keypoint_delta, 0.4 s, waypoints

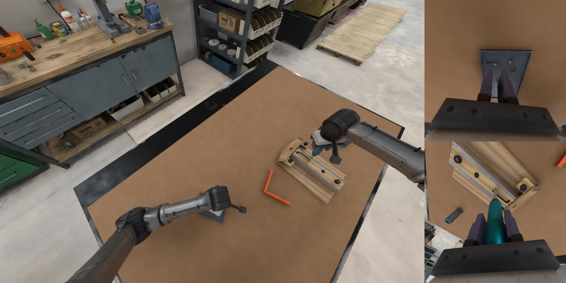R 471 546 291, 26 97 0, -97 26 0, 34. L 28 723 79, 0 100 0, -47 0 -88, 14. Base. Head 0 60. Camera 765, 0 87 50, 100 0 0

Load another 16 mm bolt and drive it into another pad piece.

R450513503506491499574480499 L500500500 B500500500
